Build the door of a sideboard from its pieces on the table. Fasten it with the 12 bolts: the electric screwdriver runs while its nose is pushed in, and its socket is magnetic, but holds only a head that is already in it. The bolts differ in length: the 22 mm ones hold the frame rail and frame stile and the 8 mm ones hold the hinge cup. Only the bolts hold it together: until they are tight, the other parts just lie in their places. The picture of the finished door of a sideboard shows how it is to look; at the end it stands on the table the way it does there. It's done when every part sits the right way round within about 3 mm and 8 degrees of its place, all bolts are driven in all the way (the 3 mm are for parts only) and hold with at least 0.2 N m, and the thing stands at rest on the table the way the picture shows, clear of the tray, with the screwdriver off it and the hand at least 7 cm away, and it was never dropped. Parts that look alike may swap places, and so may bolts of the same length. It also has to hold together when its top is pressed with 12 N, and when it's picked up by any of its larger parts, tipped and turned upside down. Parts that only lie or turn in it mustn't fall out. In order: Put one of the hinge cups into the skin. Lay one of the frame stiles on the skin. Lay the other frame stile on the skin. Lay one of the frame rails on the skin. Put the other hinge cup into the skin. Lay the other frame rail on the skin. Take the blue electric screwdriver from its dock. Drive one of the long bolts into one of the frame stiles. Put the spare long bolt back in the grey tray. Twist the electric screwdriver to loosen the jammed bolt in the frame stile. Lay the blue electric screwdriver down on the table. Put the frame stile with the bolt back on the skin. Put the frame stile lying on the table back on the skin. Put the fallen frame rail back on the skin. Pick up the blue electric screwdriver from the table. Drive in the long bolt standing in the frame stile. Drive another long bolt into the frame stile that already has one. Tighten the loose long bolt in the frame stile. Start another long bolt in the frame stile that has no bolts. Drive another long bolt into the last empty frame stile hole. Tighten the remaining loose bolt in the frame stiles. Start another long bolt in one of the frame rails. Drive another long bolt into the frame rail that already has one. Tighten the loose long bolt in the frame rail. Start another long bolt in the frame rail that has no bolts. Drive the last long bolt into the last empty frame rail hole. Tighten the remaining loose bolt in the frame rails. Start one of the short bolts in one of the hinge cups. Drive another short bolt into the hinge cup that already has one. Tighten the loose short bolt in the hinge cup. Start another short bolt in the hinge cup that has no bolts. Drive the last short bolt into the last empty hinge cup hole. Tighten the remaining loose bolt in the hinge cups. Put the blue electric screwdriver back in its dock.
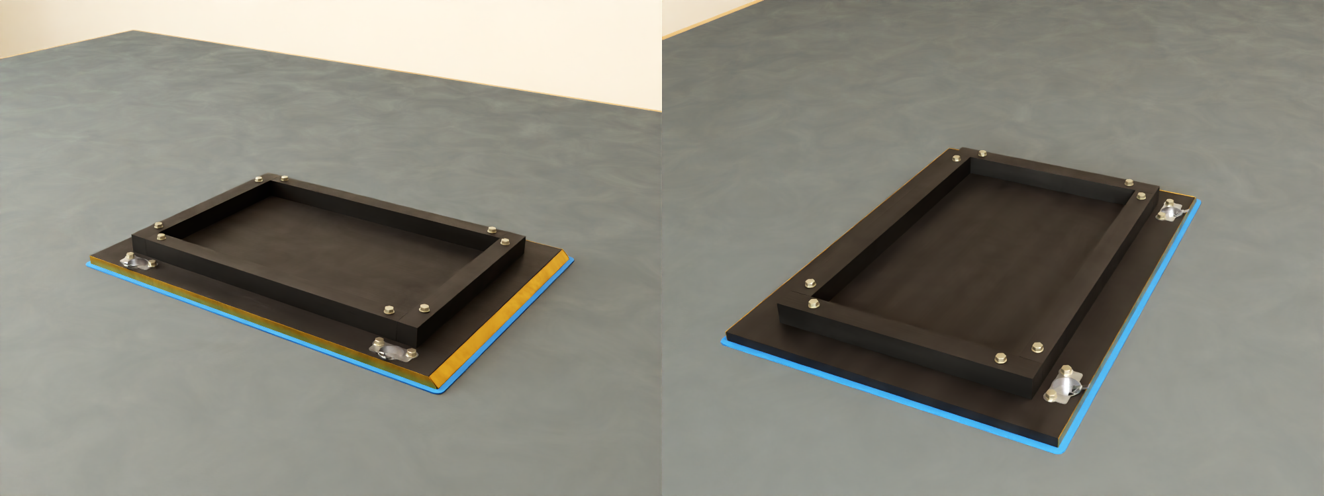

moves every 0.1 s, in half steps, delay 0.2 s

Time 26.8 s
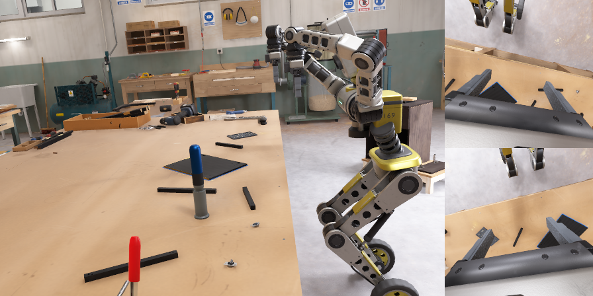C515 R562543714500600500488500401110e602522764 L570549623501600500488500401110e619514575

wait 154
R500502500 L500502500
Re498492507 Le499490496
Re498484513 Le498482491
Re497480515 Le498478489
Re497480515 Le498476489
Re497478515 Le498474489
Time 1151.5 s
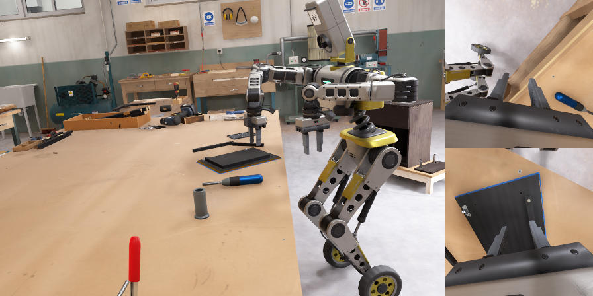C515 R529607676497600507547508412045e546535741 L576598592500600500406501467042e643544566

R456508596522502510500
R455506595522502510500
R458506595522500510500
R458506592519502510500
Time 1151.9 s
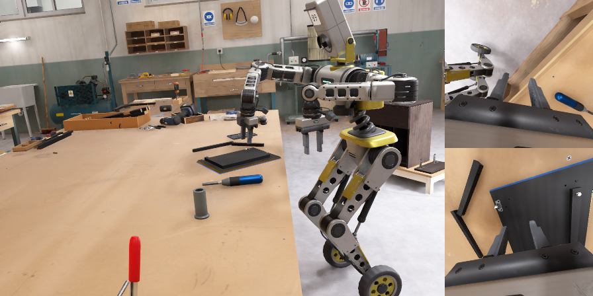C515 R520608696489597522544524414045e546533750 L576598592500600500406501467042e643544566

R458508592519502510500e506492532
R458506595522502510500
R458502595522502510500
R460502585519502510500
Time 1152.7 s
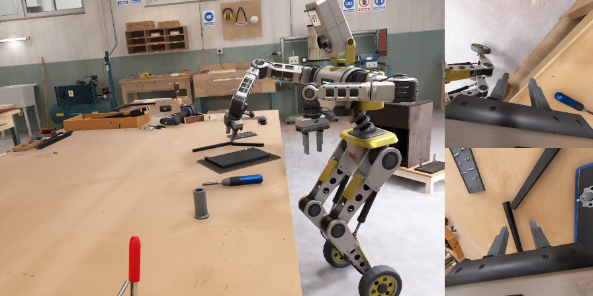C515 R503610734477584548537554424045e548532764 L576597592500600500406500467042e643544566

R498500504
hold
R500500500
hold
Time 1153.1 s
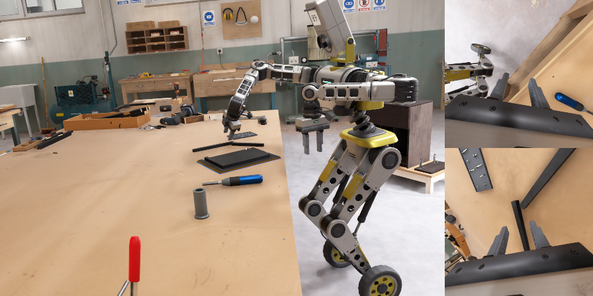C515 R500610739476582552535558426045e548534766 L576598592500600500406501467042e643544566

hold
hold
hold
hold
hold
hold
hold
hold
hold
hold
hold
hold
hold
hold
R500502500
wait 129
R498500501
hold
hold
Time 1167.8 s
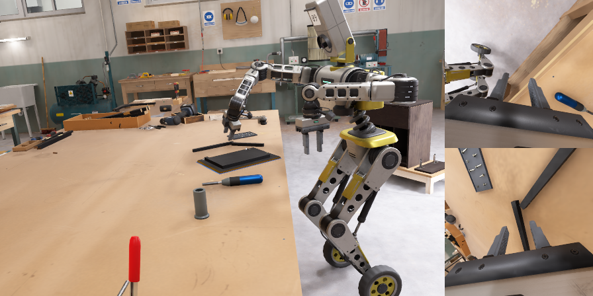C515 R500611739475582552535558426045e548534766 L576598592500600500406501467042e643544566

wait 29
R500500500495506504500
R497500500491514508500
R493500501486528515500
R489502502480544520500
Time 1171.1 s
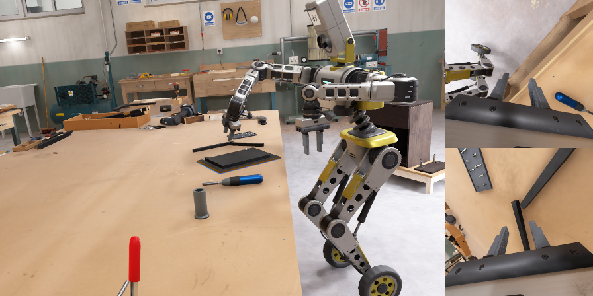C515 R500611739475582552533557425045e548534766 L576598592500600500406501467042e643544566

R486502502474556525500
R484500500471562528500
R483498499471566528500
R483500502471568525500
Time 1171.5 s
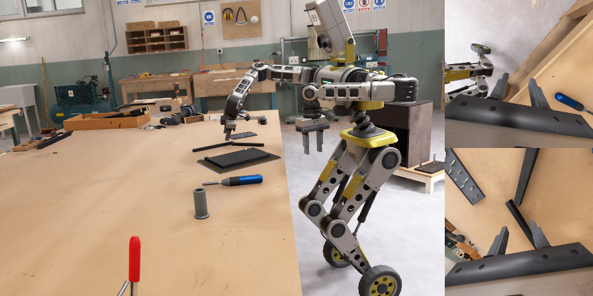C515 R498611739478586547502548412045e548536768 L576598592500600500406501467042e643544566

R483500502473568524500
R486500499474568522500
R486500499476570521500
R484500500475572519500
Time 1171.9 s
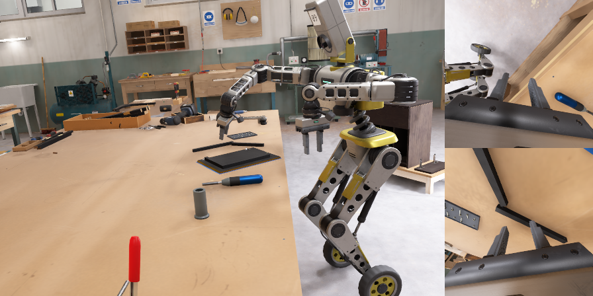C515 R495611739483591538451525417045e548538771 L576598592500600500406501467042e643544566

R483502502475572517500
R484500500476572515500
R486500499478572514500e500502500
R484500500479574513500
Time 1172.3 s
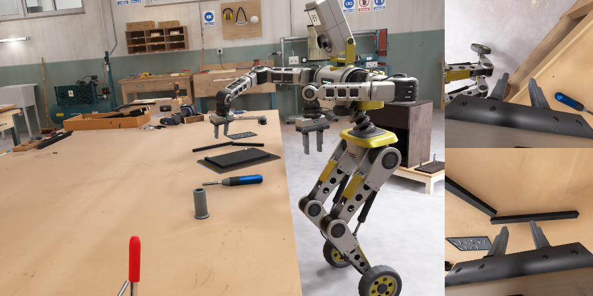C515 R491611739487595529413503451045e549540772 L576598592500600500406501467042e643544566

R482498500479574510500
R483498499480574507500
R484500500481574506500
R484500500483574504500
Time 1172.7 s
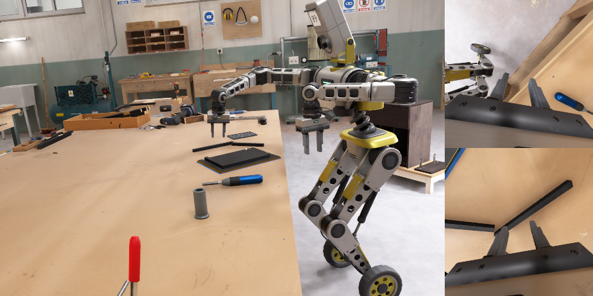C515 R488611739491597520400491497045e548541772 L576598592500600500406500467042e643545566

R483500502484576503500
R483498502484576500500
R484498500486570499500
R486500499487562498500
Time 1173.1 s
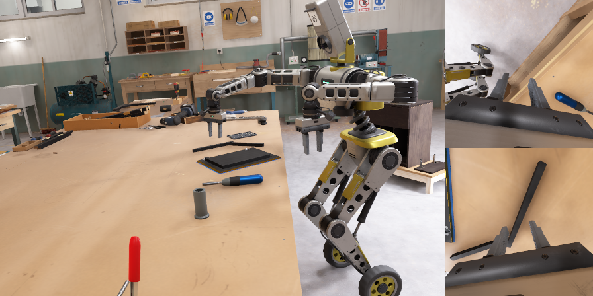C515 R485611739496599510414491551045e548544770 L576598592500600500406500467042e643545566

R490500501492546499500
R493500501494528500500
R497498500497514500500
hold
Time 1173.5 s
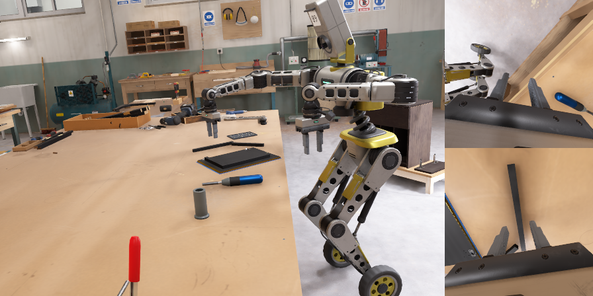C515 R482611739500600502449499586045e547546768 L576598592500600500406501467042e643545566

hold
hold
hold
hold
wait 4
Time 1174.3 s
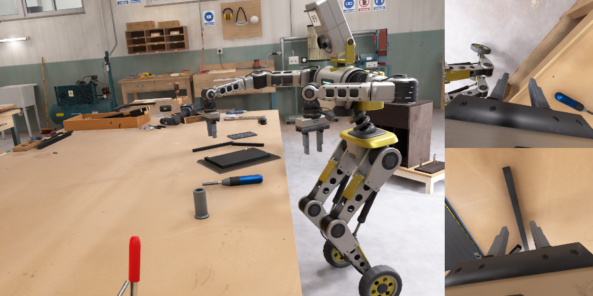C515 R481610739500600500457500590045e547546767 L576598592500600500406501467042e643545566

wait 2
R500506500
R497520500
R497534500
R500546500
R501546502
R501542502
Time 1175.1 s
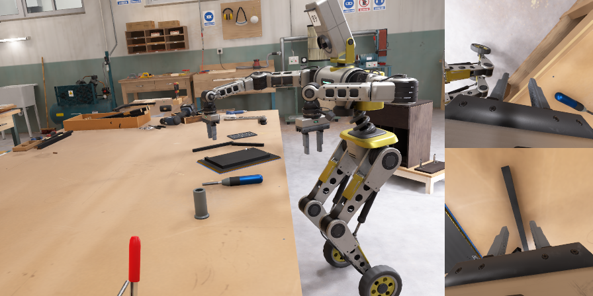C515 R481614739500600500457500590045e547548766 L576598592500600500406501467042e643545566

R500530500
R500520500
R500510500
hold
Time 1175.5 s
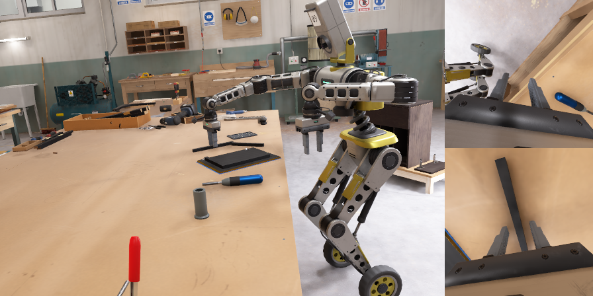C515 R481623739500600500457500590045e547552765 L576598592500600500406501467042e643545566

hold
hold
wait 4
R500500500500500500460
R500500500500500500460
